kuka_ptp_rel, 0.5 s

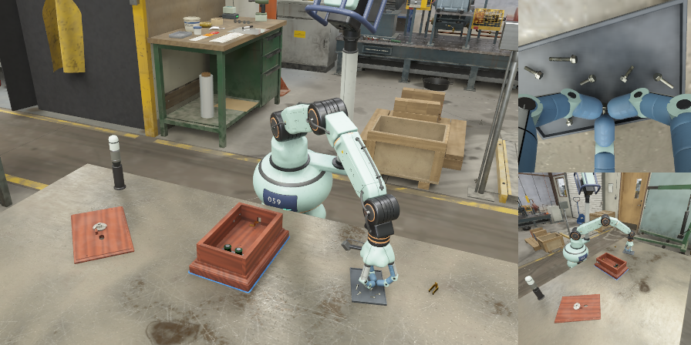R joints -42 52 64 -6 53 -105, 447 453 9, 0 6 -100, -86 50 3, 7, tips 0 -11 133, 10 6 133, -10 6 133. Torso joints 180. Base. Camera 1561 542 907, -82 -34 -45, -39 92 2

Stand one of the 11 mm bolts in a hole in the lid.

PTP_REL {A1 0.07, A2 0.43, A3 0.04, A4 -0.02, A5 -0.47, A6 -0.02}
GRIP(6.7)
